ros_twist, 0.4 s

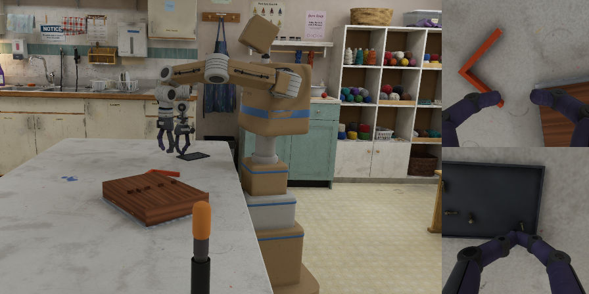R 375 -205 25, 0 0 -100, 86 51 0, 0, tips 0 -2 144, 0 4 145. L 496 183 125, 0 -3 -100, -33 94 -3, 32, tips 0 24 130, 0 -24 131. Base. Camera 648 1717 506, -23 -95 -23, -97 23 3

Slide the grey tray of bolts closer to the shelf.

right_twist: {linear: {x: 0.001, y: 0.000, z: -0.003}, angular: {x: 0.00, y: 0.00, z: 0.00}}
right_gripper: {position: 0.000}
right_thumb: {thumb_x: 0.000, thumb_y: -0.007, thumb_z: 0.007}
right_index: {index_x: 0.000, index_y: 0.008, index_z: 0.010}
left_twist: {linear: {x: 0.000, y: 0.001, z: 0.000}, angular: {x: 0.00, y: 0.00, z: 0.00}}
left_gripper: {position: 0.031}
left_thumb: {thumb_x: 0.000, thumb_y: 0.000, thumb_z: 0.000}
left_index: {index_x: 0.000, index_y: 0.000, index_z: 0.000}
cmd_vel: {linear: {x: 0.000, y: 0.000}, angular: {z: 0.000}}
